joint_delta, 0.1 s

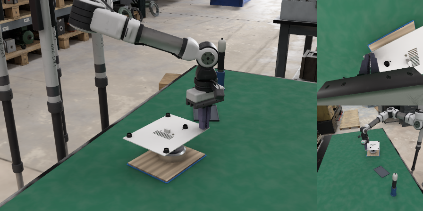R joints 64 98 -108 93 -83 72 55, 750 -183 113, 0 0 -100, -48 -88 0, 4. Torso joints 684. Base. Camera 1153 -1236 670, -43 81 -40, 88 47 -1

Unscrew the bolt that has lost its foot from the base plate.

R501500499502499499497496 B500500500
